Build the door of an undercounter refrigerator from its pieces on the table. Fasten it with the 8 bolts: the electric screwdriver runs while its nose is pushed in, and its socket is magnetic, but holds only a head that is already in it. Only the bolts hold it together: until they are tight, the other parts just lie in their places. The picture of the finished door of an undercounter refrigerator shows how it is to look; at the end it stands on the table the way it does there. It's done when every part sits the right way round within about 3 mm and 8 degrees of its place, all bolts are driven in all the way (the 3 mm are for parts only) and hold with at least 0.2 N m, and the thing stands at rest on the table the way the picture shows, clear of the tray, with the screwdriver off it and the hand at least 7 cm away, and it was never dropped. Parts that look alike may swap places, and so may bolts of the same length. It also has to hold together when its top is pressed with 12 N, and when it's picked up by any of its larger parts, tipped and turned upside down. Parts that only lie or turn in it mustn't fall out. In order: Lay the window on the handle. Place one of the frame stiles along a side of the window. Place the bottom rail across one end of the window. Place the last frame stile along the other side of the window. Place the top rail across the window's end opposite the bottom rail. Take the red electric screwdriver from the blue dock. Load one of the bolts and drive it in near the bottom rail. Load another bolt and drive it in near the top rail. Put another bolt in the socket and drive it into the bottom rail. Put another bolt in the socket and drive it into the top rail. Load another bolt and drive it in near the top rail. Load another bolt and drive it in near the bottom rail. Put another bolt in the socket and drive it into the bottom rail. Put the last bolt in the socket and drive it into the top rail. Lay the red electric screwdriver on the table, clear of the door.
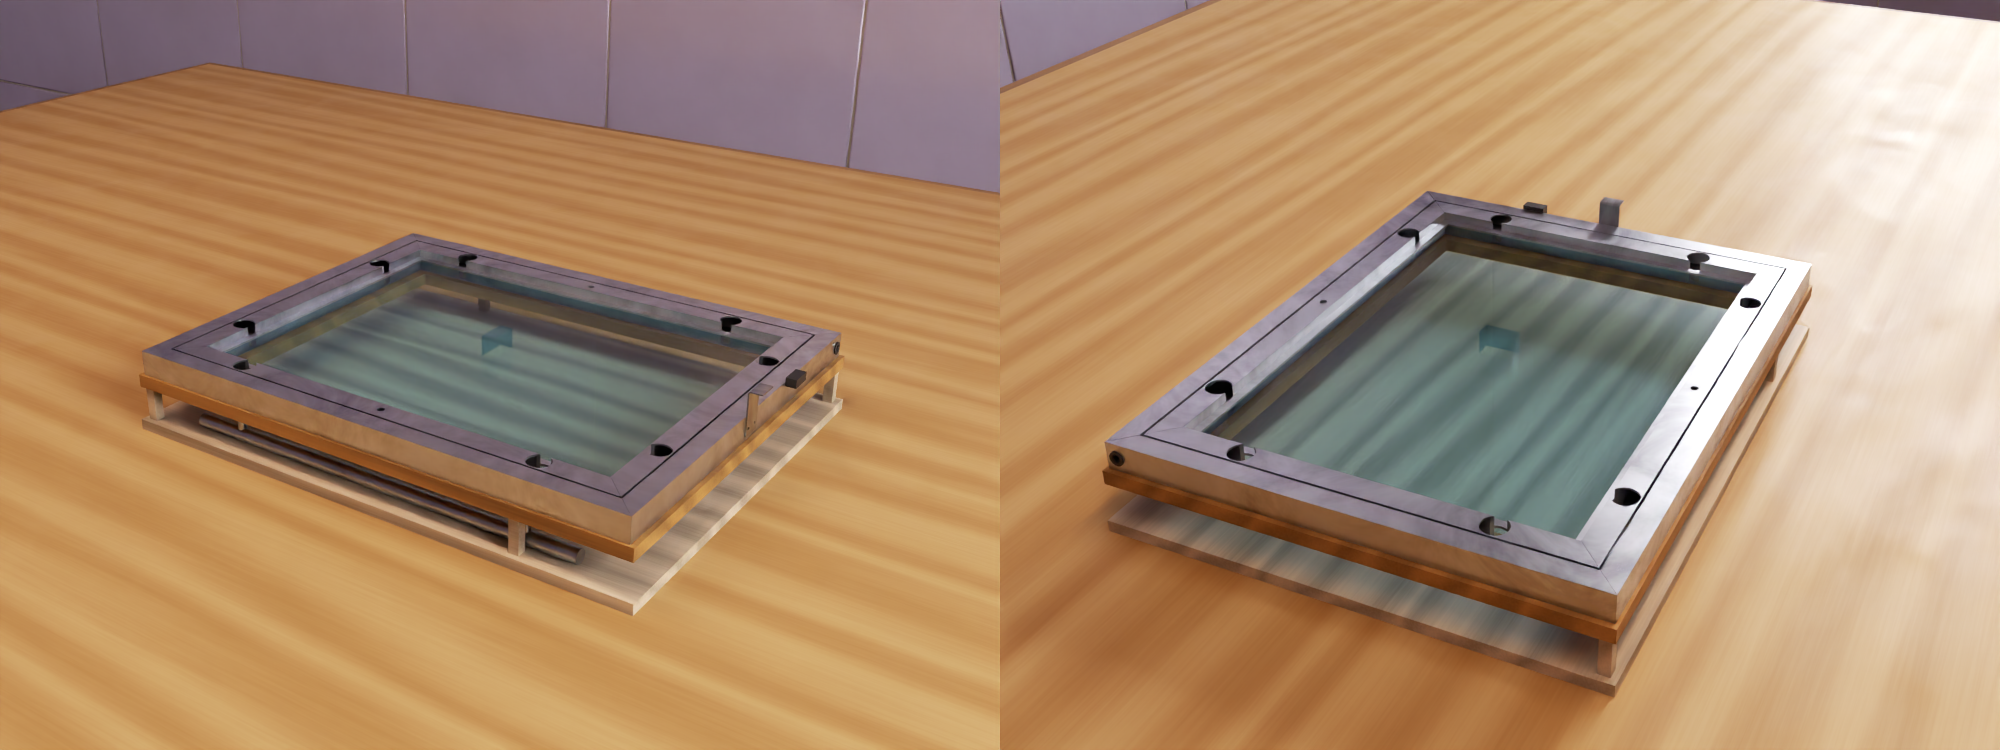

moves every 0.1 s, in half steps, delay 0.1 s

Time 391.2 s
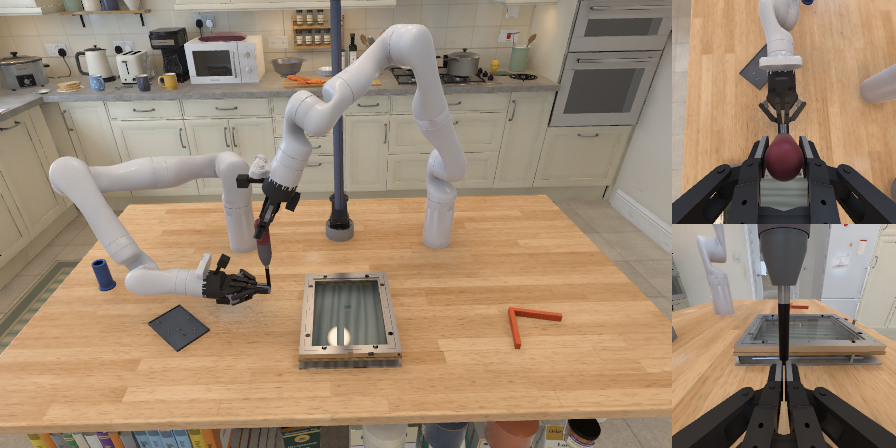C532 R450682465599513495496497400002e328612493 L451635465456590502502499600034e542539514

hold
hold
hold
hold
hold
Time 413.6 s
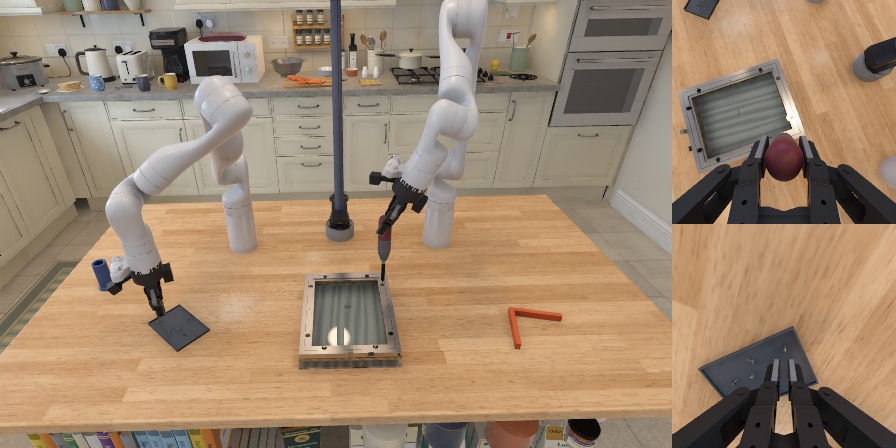C532 R381690453499600503457497590008e440561468 L528641476459590516533498594034e577527528

hold
hold
hold
hold
hold
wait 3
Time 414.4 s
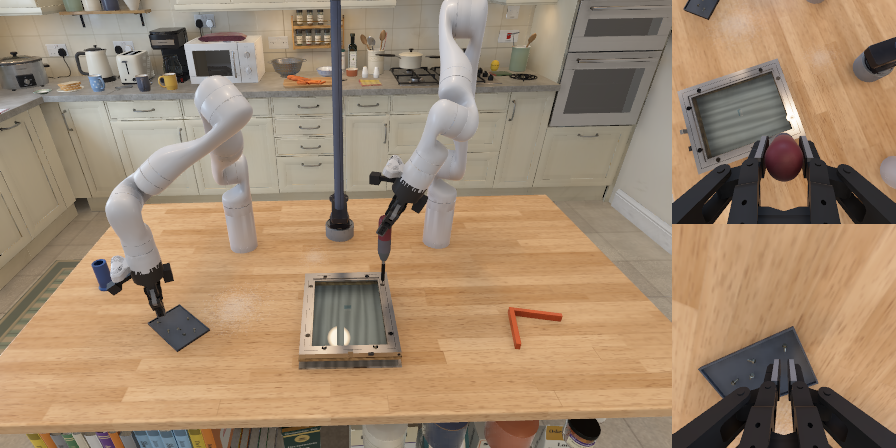C532 R381690453499600503457497590008e440561468 L528641476459590516533498594034e577527528

hold
hold
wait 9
R500502500 L500500500
R500506500 L500502500
R499512502 L500506500
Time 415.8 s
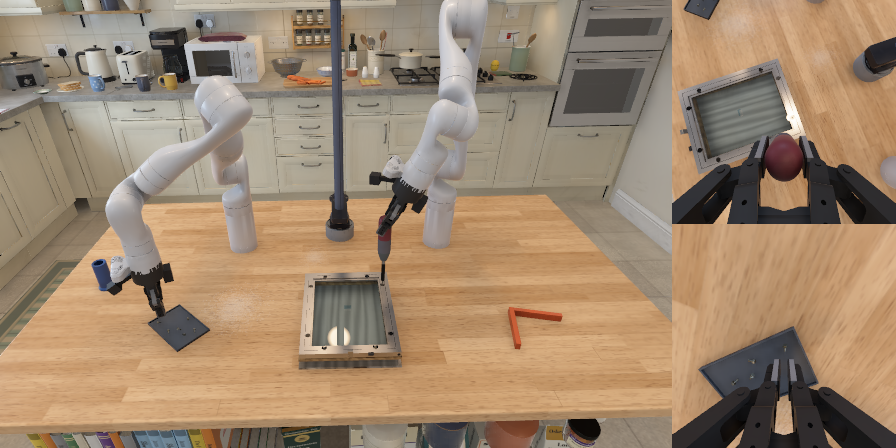C532 R381690453499600503457497590008e440561468 L528641476459590516533498594034e577527527

R498518501 L500510500
R498522501 L501512498
R500520500 L501512498
R500516500 L500512500
R500512500 L499510502
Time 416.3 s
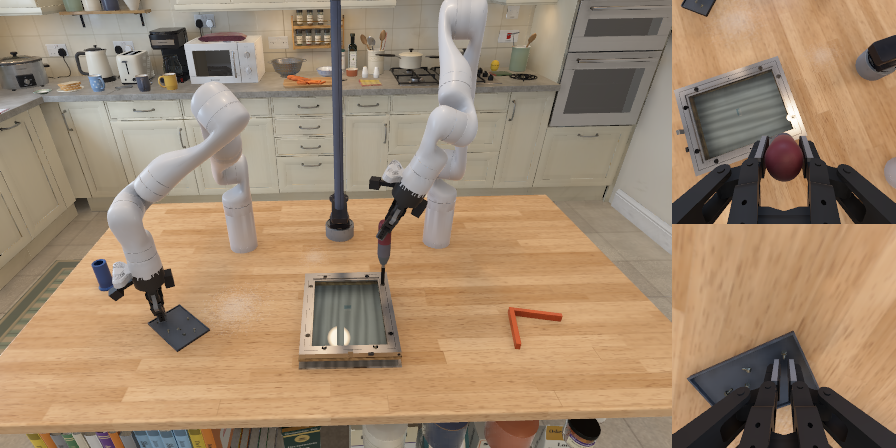C532 R381695453500600503457497590008e438563465 L528645476459590516533498594034e576527525

R500510500 L500508500
R500506500 L501504498
R498504499
R498504499
L502498501
hold
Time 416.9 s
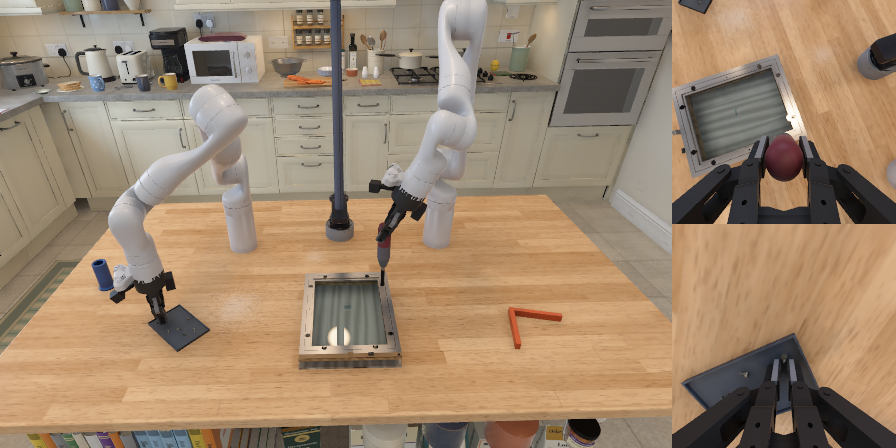C532 R381697453500600503457497590008e438564464 L528646476459590516533498594034e576527524

R500504500500500500495
hold
hold
R500498500
hold
hold
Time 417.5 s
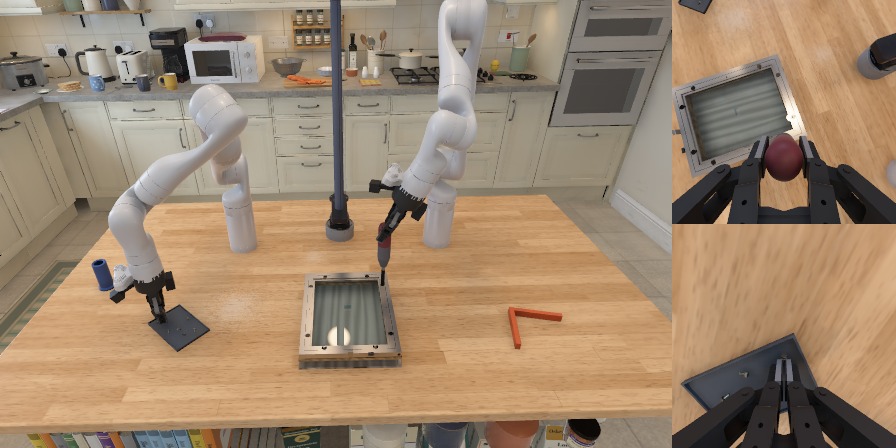C532 R380696453500600503457497590002e438564464 L528646476459590516533498594034e576527524

R501506498
hold
hold
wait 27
L500504500
L500508500
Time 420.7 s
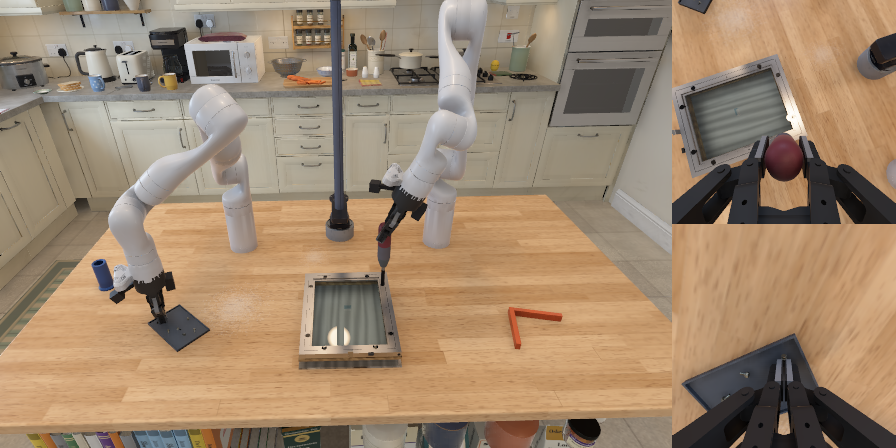C532 R380697453499600503457497590002e437564464 L528646476459590516533498594034e576527524

L500514500
L500512500
L500516500
L500516500
hold
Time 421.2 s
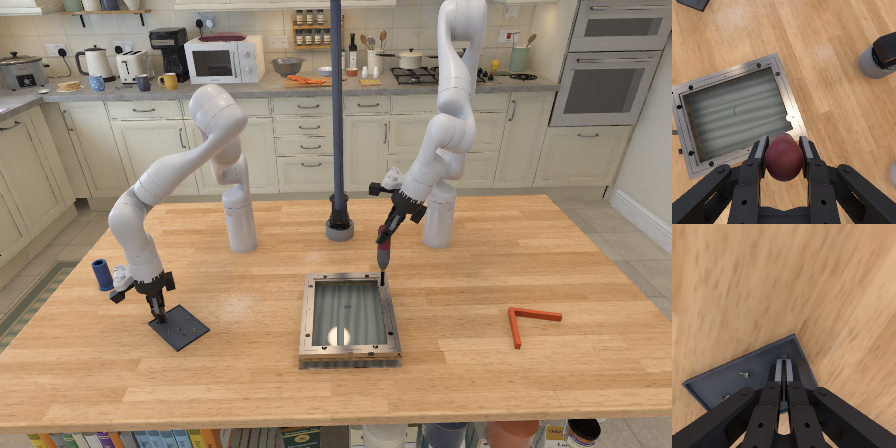C532 R380697453499600503457497590002e437564464 L528649476459590516533498594034e576528523

L502514501
hold
L499514502
hold
L500514500
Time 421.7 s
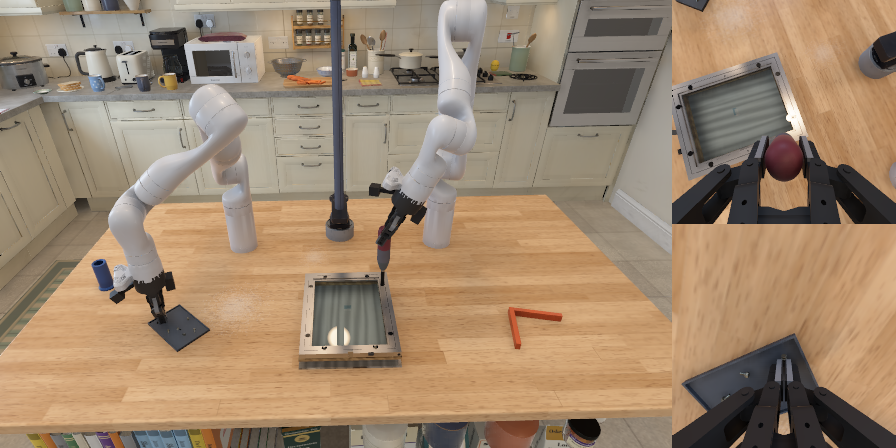C532 R380697453499600503457497590002e437564464 L528649476459590516533498594034e575528523

hold
L502516499
hold
hold
hold
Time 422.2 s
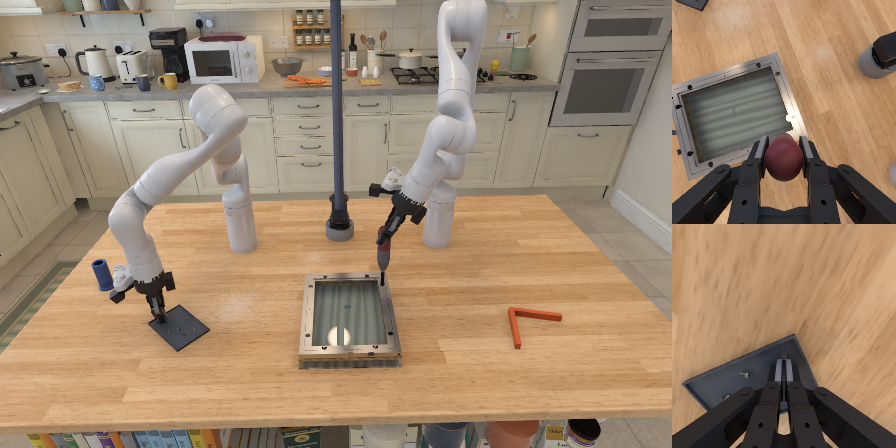C532 R380697453499600503457497590002e437564464 L528649475459590516533498594034e575528522

L501514502
hold
L499514502
L500514500
hold
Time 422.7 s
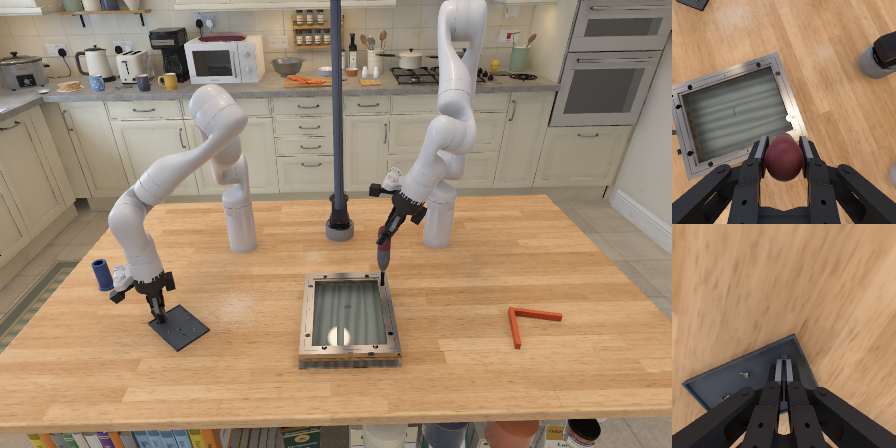C532 R380697453499600503457497590002e437564464 L528649476459590516533498594034e575528522

hold
L500516500
hold
hold
L501514502
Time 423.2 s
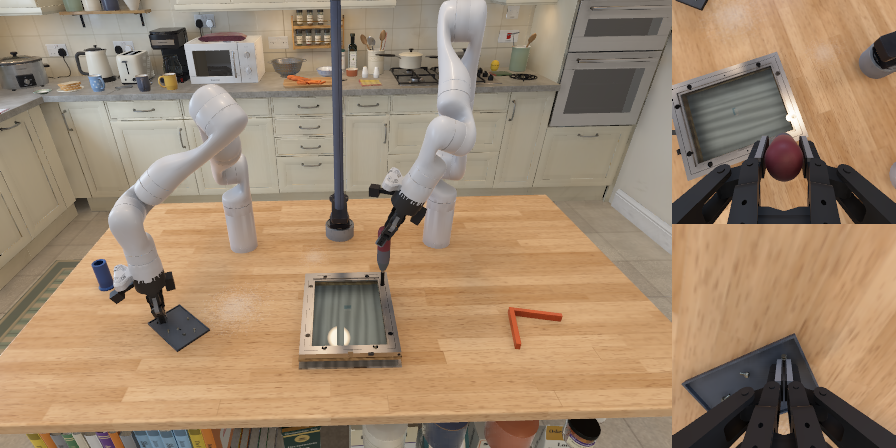C532 R380697453499600503457497590002e437564464 L528649475459590516533498594034e575528522

hold
hold
L500514500
hold
hold
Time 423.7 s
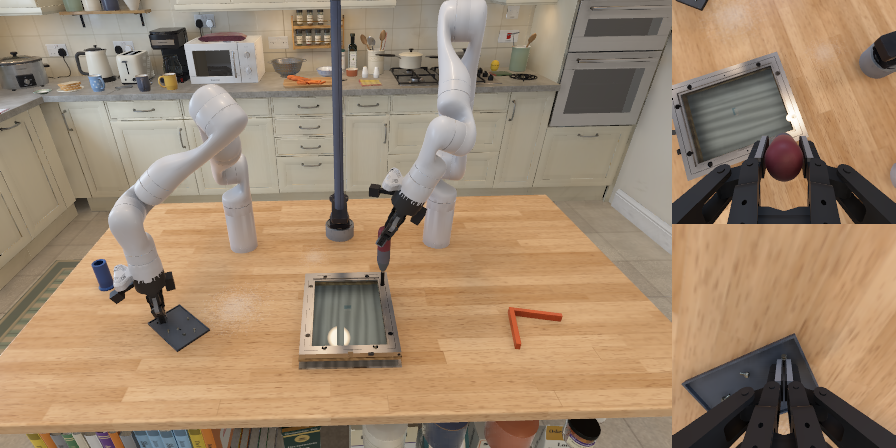C532 R380697453499600503457497590002e437564464 L528649476459590516533498594034e575528522

L500516500
hold
L500514500498502499500
hold
hold
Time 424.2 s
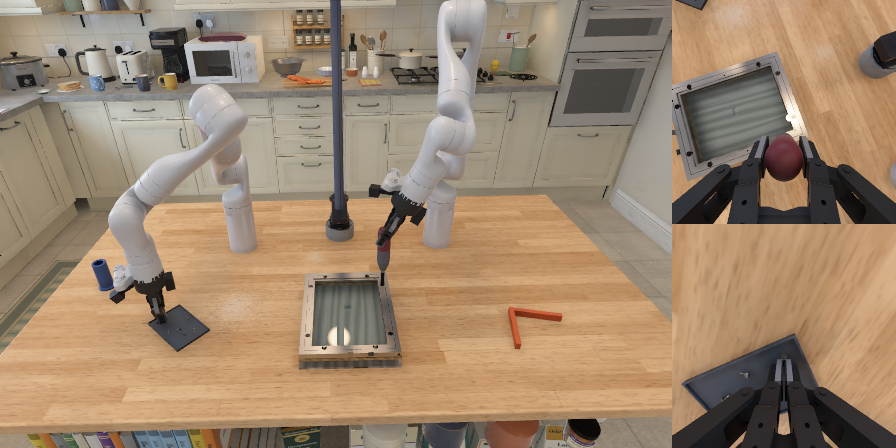C532 R380697453499600503457497590002e437564464 L528649475459590516533498594034e575528522

hold
hold
hold
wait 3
Le512502489
hold
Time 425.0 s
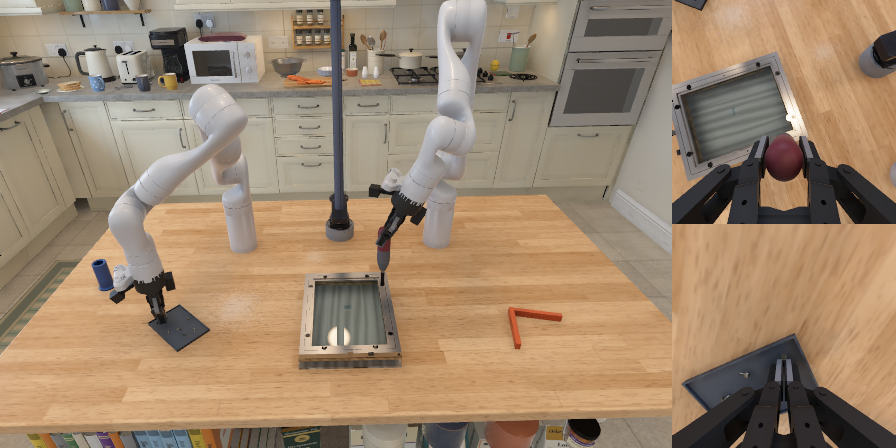C532 R380697453499600503457497590002e437564464 L528649476460590516533498594034e576528522

hold
hold
hold
hold
hold
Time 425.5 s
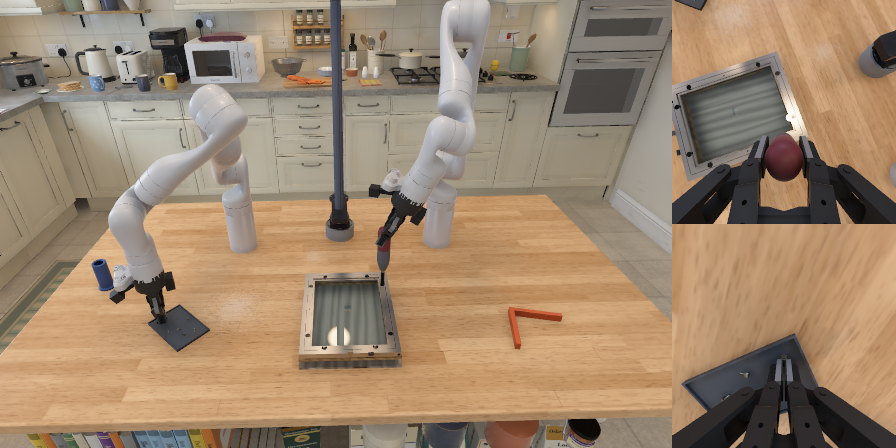C532 R380697453499600503457497590002e437564464 L528649475460590516533498594034e577528521

hold
hold
hold
hold
hold
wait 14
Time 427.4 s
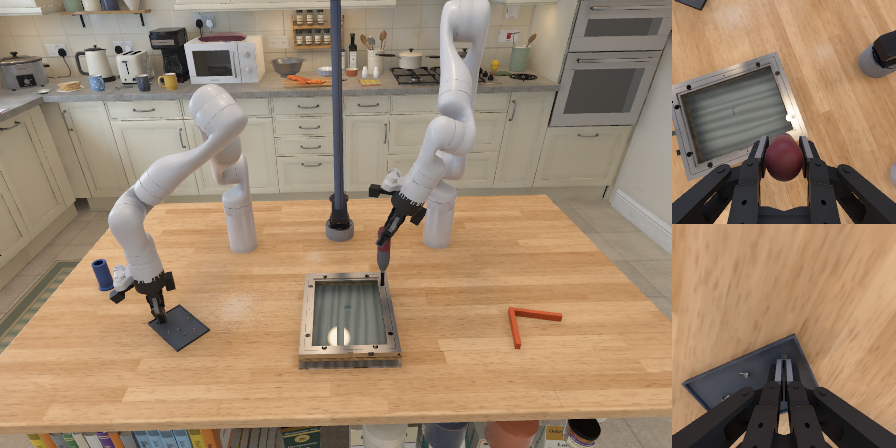C532 R380697453499600503457497590002e437564464 L528649475460590516533498594034e577528521

hold
hold
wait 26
R500500500 L502512501
R499492502 L502504501
R500482500 L500492500
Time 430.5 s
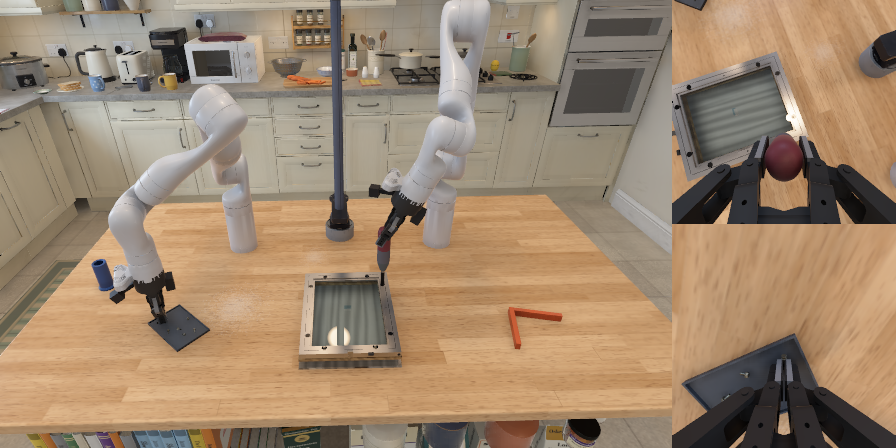C532 R380697453500600503457497590002e438564464 L528649475459590516533498594034e577528522

R502468499501496498500 L498474499
R508460500501490496500 L494460500
R514458502502480492500 L480444496498502499500
R522464503503468489500e490476520 L462444495500504500500
R530476505505456483500 L442452493500506500500
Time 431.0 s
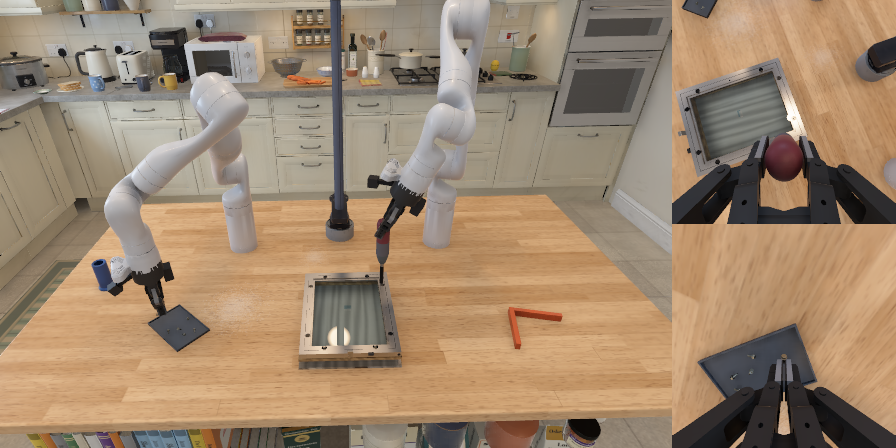C532 R383688453503600504448498585002e437557470 L526640475460590516534499594034e578527527

R536486505506448479500 L426460490500508500500
R541490504505442476500 L412470488500510500500
R543492503504438474500e464498495 L402476487499510502500
R544496505502438471500 L400478486499510502500
R542496506501440469500 L400480486501510502500
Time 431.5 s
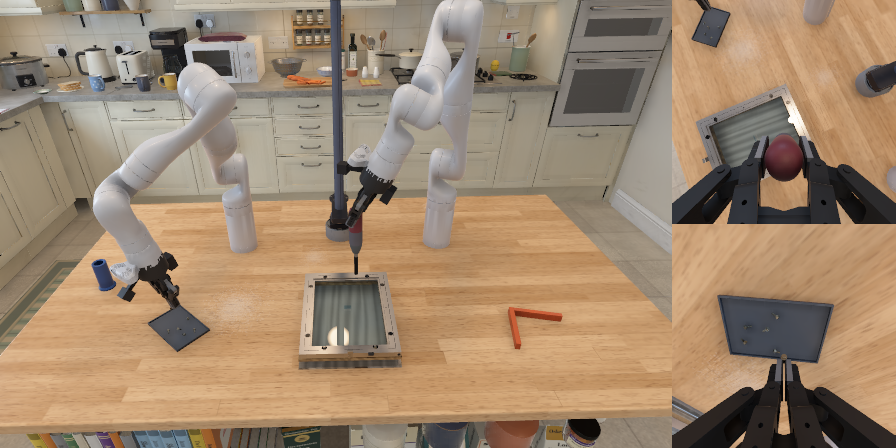C532 R393684454518597513413510549002e429555471 L504632472462590519541499591034e570529519

R542496506499442468500 L400480485499508502500
R543496504497442468500e465512485 L400482486499510502500
R546498506496442465500 L400484486499510502500
R544496505494444465500 L400488485500510500500
R542496506492446464500 L398492486499510502500
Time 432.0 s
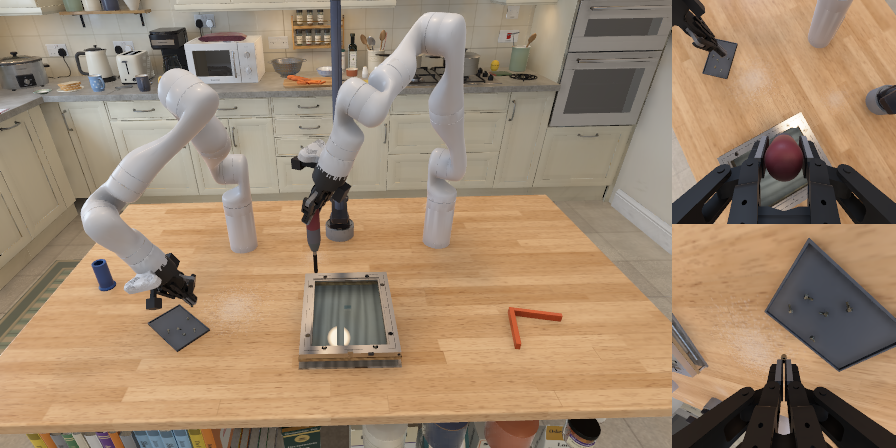C532 R405683456535590526407537498002e419557468 L478628468463590522549498587034e555536507

R544498507491446462500e467524479 L401496489499510502500
R544498507491448460500 L413502490499508502500
R544498505489448459500 L428508491499506502500
R543498504487450459500 L446514492499504502500
R544500505486452456500 L464520495
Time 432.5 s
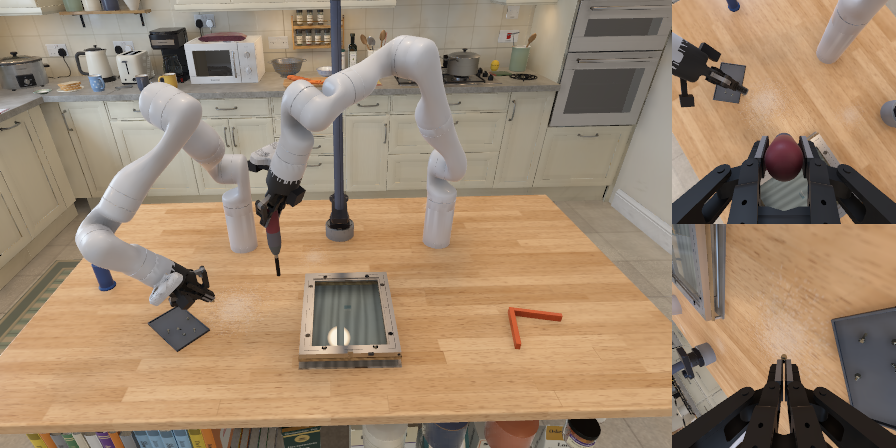C532 R416682457549578539437562453002e411563463 L455628466465590525556499583034e540547498

R544500505485454454500 L482524497
R544500507485454454500e472538475 L494520498
R544500505483456453500 L500514500
R544500505481458452500 L500508500
R540502506482460451500 L502502501500502500500
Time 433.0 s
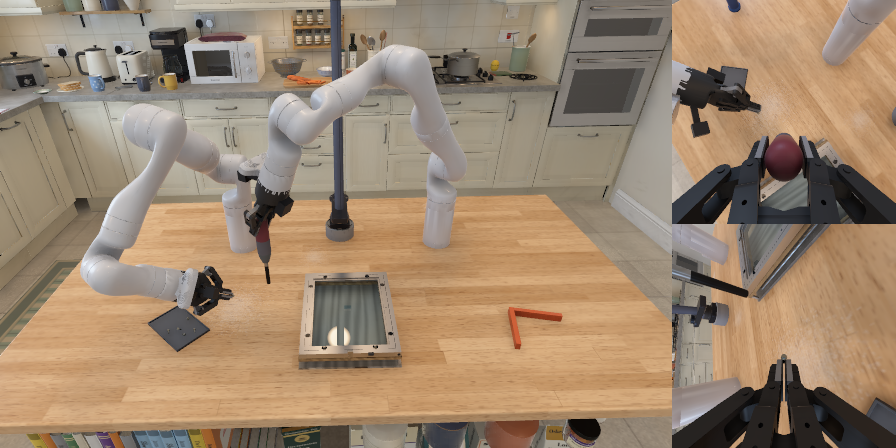C532 R428681459559562552492568427002e403573457 L451634465465590525556499583034e538549497

R544500507482462449500
R544502507480464448500e482548476
R544502505478466447500
R544504505478466447500
R543506504478468447500
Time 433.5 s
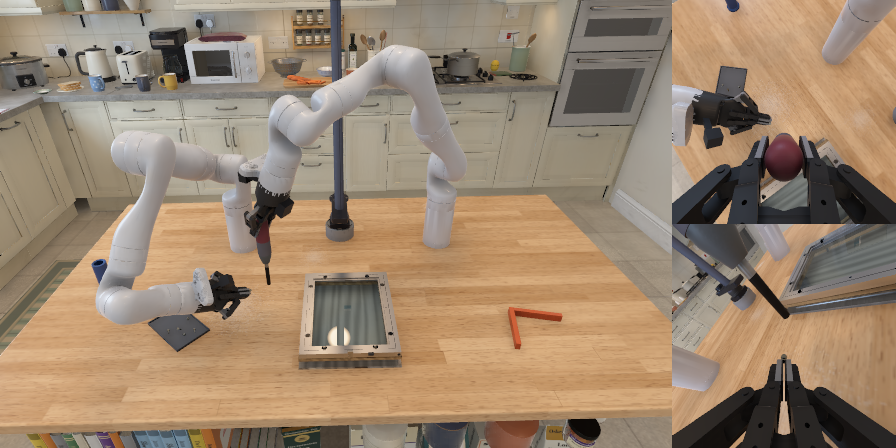C532 R439682461564544563546544423002e398585451 L451634465465590525557499582034e538549497

R543506504478472447500
R540506506480476450500
R534506504484480457500
R524508503486484469500
R516508501491490481500
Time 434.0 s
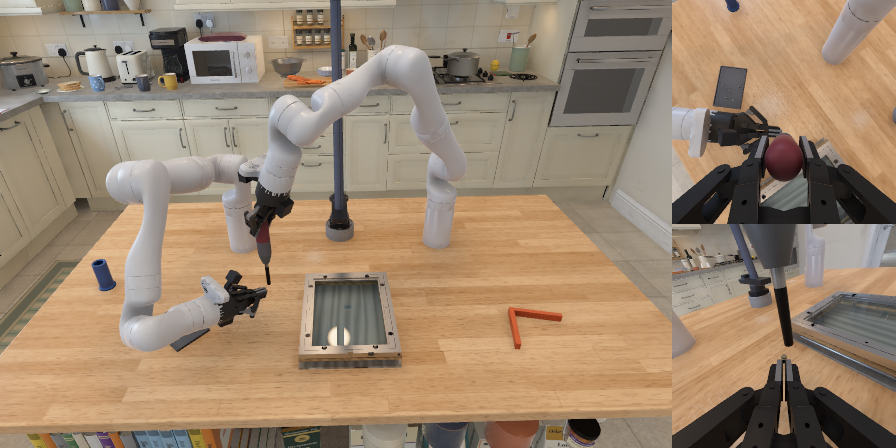C532 R448683462564528572574504433002e395598447 L451634465465590525557499582034e538549497

R510504501495496488500
hold
R500502500500500500500
hold
hold
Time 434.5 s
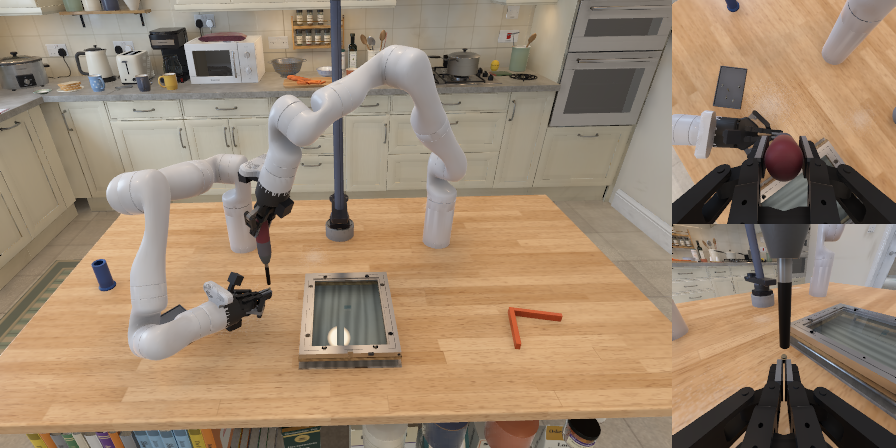C532 R450684462563526573576497435002e394600446 L451634465465590526557499582034e538549497

hold
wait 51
R500498500503500503500
R500494500508500509500
R502490501514500517500
R502486501520500525500
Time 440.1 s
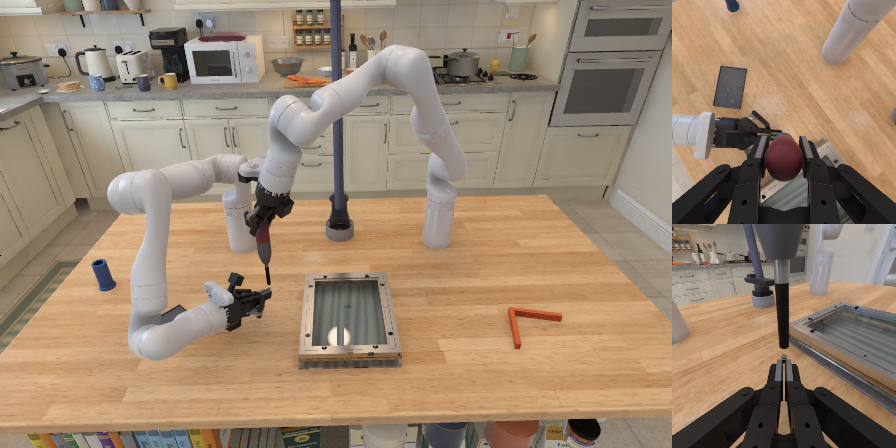C532 R450684462562526574576503435002e397599446 L451634465465590526557499582034e538549497

R500484500522500525500
R498488499513500519500
R500490500508498509500
R500494500
R500496500
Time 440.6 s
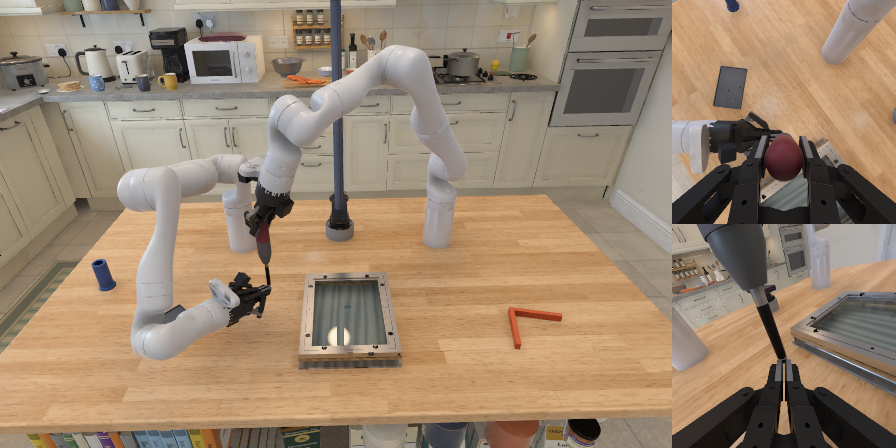C532 R450680462558526578574523437002e401598445 L451634465465590525557499582034e538549497

R498496501
R497496503497502497500 L500500500500496500500
R497498503492506491500 L500502500500492500500
R498498501489512486500 L501500498500484500500
R498498501489520486500 L501502496500472500500
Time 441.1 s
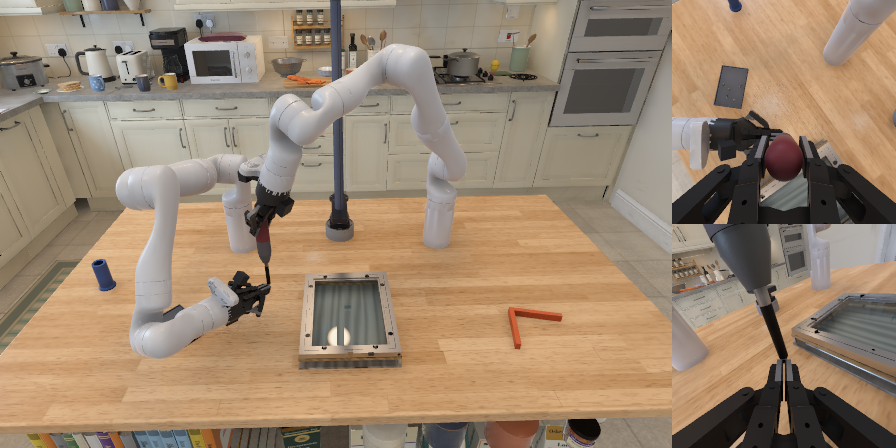C532 R450680463561526575573518434002e397596447 L451634465464590524553499585034e539547498

R499498502492526491500 L501500498499462498500
R499498502497526497500 L498500499499460498500
R499498502499526498500 L501498498497460497500
R499498502497526497500 L501498498498460499500
R499500504496526499500 L501498498498462499500
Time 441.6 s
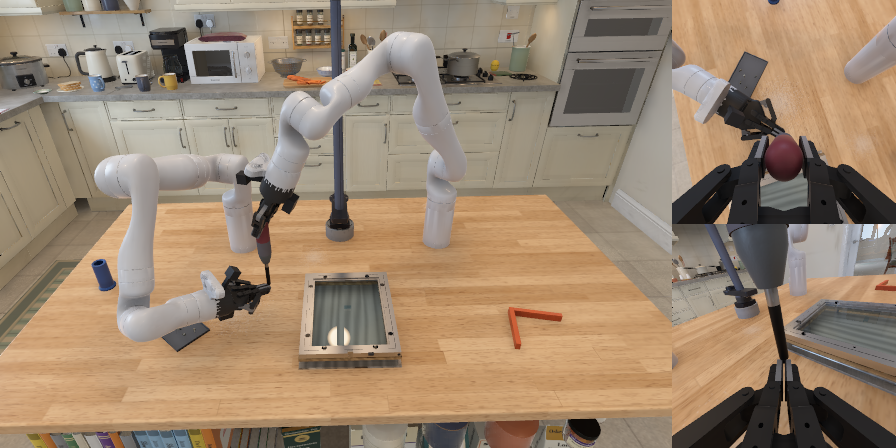C532 R449680463577526558557510419002e385591452 L451634465457590511522499598034e542541508

R499498502498526499500 L499496498499462498500
R498498501500524500500 L498498499499464498500
R498500501498522499500 L500498500498468499500
R500498500495512496500 L500498500498482499500
R501500498491498495500 L500498500498504499500
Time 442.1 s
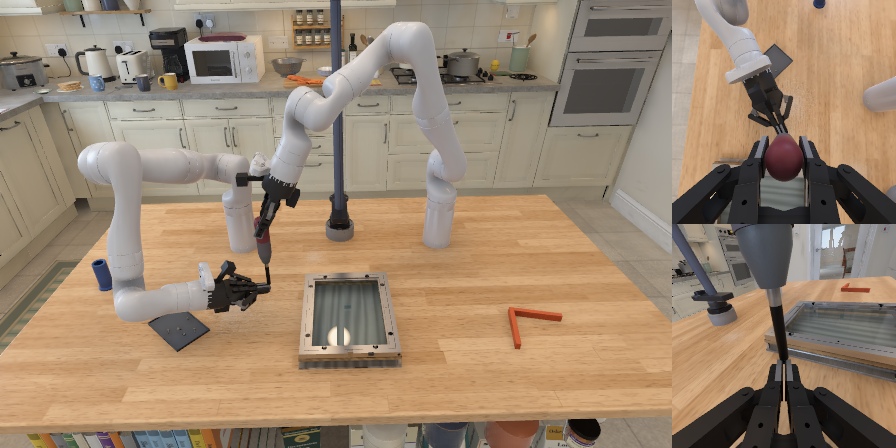C532 R449680464588526539539508408002e376587458 L451634464456590497491498600034e542538516

R501500496489486495500 L500498500498522499500
R501500496487480494500 L501500498500528500500
R502498499489486495500 L501498498501520498500
R500498500495498496500 L502500499502502501500
R498498499500506500500 L502500499499492502500
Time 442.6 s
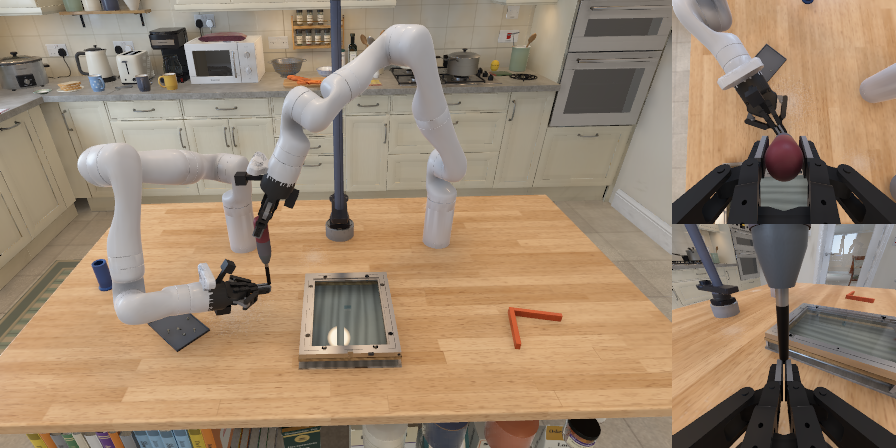C532 R450680463585526545548497412002e377588457 L451634465457590504506499600034e542539512

hold
hold
hold
R499498502501500498500
hold
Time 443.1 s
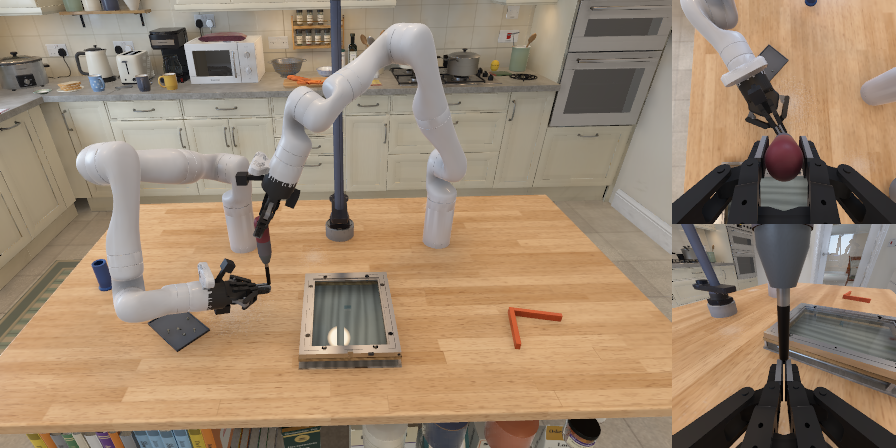C532 R450680463586526543546497411002e377588457 L451634464456590502502499600034e543539513

hold
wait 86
L501498498
R500500500500500500508
hold
hold
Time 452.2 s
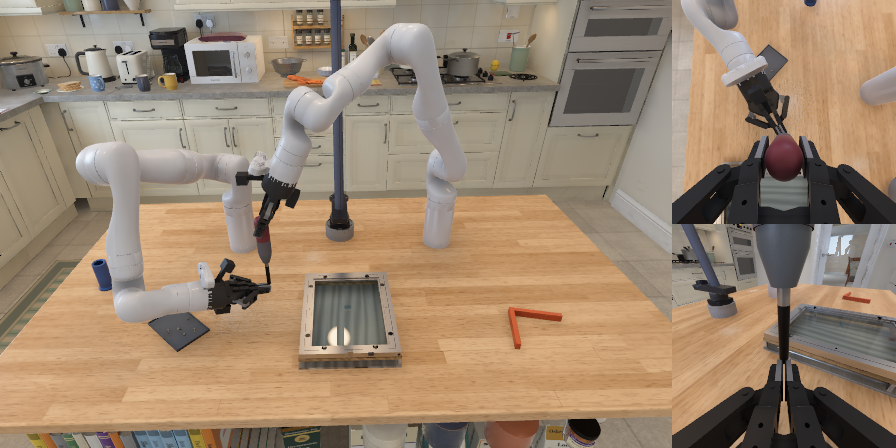C532 R450680463586526543546497411015e377588457 L452634464457590502502499600034e542539513

hold
hold
hold
R498500499 L500494500
R493500496 L500488500
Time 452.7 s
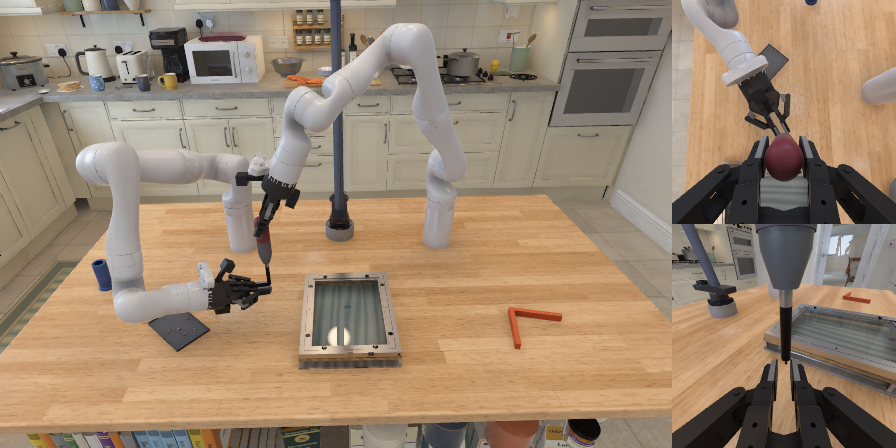C532 R450680463586526543546497411014e376588457 L451634464457590502502499600034e542539513

R484500491 L502480499
R475500486505502506500e502498501 L511474493500502500500
R467500484509504511495 L522470484
R463498483516508517500 L540472472500504500500
R461500484524512526500 L553476464500508500500
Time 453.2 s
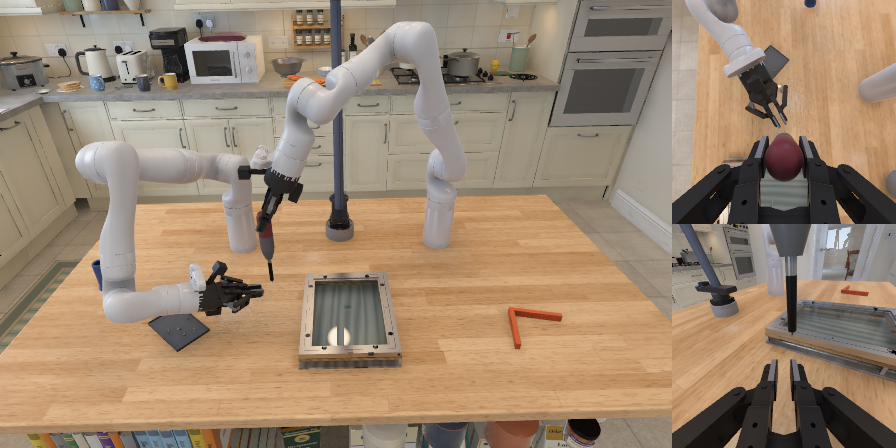C532 R443680460586530542543506410008e376587458 L456628461457590502504499600034e546538513

R466498488531516535500 L568486456500510500500
R471498491535520542500 L578494448502510501500
R473498492537522545500 L585502446502510501500
R473498492537524545500e561454504 L584504444500512500500
R475498492535526542500 L581508447500512500500
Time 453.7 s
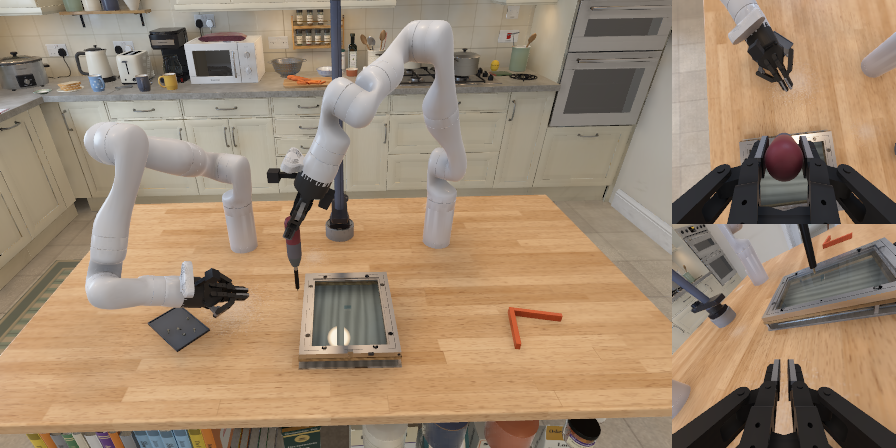C532 R435679457579547539516546413008e387576460 L476627448457590507513499599034e555537506

R475498492533530541500 L579510446500510500500
R475500494533532541500e549462511 L581512447500510500500
R477500493532532541500 L578510448500510500500
R475500492530534540500 L581512447500510500500
R475500494530536540500 L579516446501512498500
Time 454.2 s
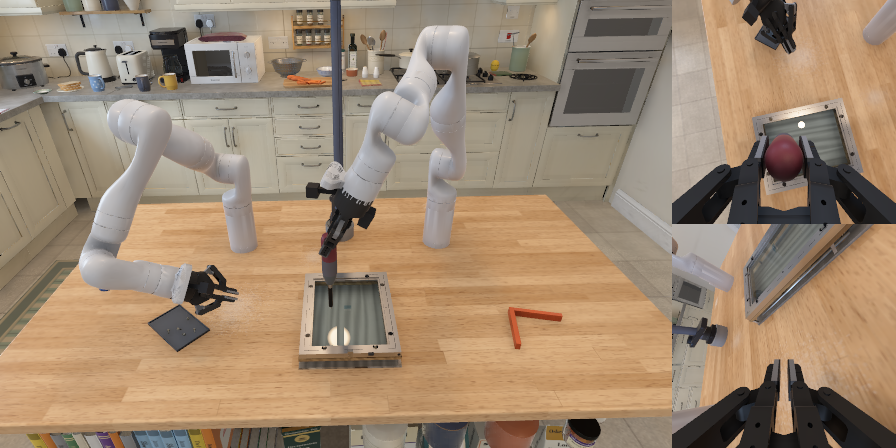C532 R429679455569564534471568433008e399566463 L497630434458590511523499597034e562540496

R473500492530536540500 L579518446500510500500
R475500492528538538500 L574520449500510500500
R473502492526540537500 L566524455500508500500
R473502492524542539500 L555526464500508500500
R475504492522544538500e550480513 L539526474
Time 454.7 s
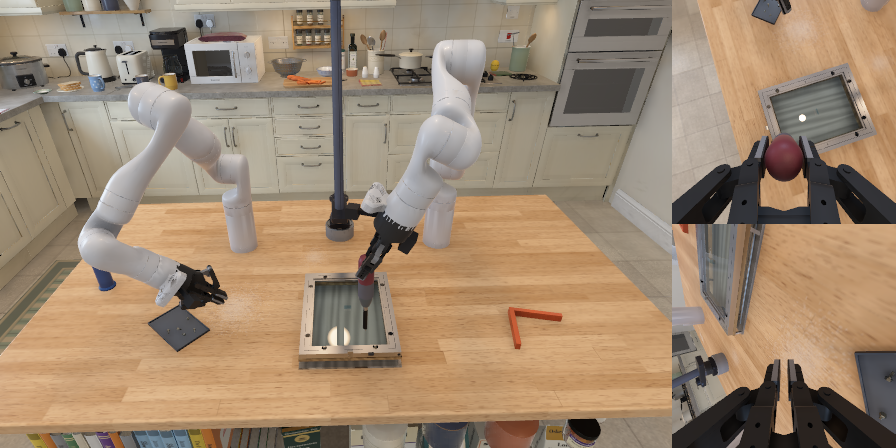C532 R422680452556578530429563469008e410560466 L515636422459590515532499595034e568546485

R475502494521544535500 L526524483500502500500
R475502494519546533500 L514520489501502498500
R475502492517546532500 L506514493
R475504494515548532500 L502508499
R475504492515550532500e551490511
